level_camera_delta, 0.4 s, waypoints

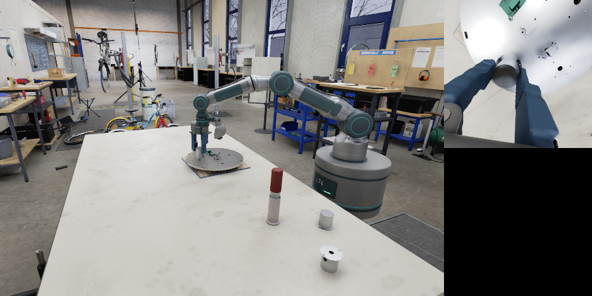R -92 441 1206, 1 100 0, 84 -1 -54, 42. Base. Camera 530, 0 33 94, 100 -1 0

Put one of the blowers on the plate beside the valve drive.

R500511499500500501490 B500500500
